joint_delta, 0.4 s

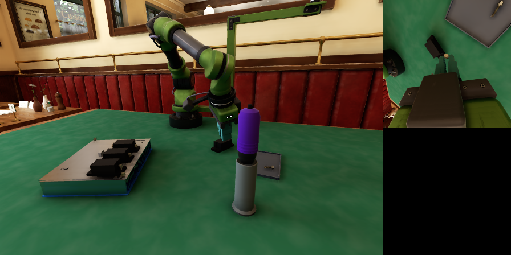R joints -6 50 46 84 -45 95 -102, 306 279 83, -44 -3 -90, 72 58 -38, 11. Camera 831 410 283, -86 -40 -31, -40 91 -4

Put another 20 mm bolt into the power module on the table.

R688539613603580438255489
